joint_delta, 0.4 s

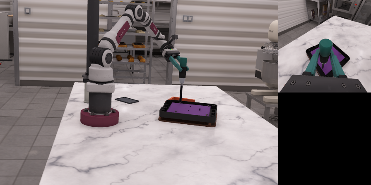R joints -51 44 81 -85 104 -83, 407 192 221, 43 -73 -53, -87 -50 -1, 34. Camera -8 -1574 498, 11 97 -22, 99 -10 5

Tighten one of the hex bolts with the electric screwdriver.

R500510502505490515486
